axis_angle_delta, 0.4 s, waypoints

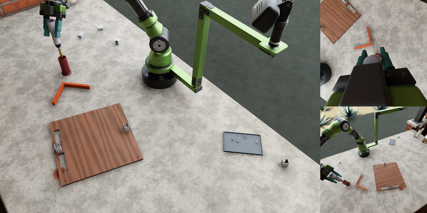R 354 -295 233, 44 37 -82, 64 -77 0, 39. Camera 659 857 970, -41 -54 -74, -79 61 0

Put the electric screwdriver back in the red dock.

position: 0.0 -0.1 -4.9; rotation: -0.55 0.56 -0.62 0.1; gripper: 2.9
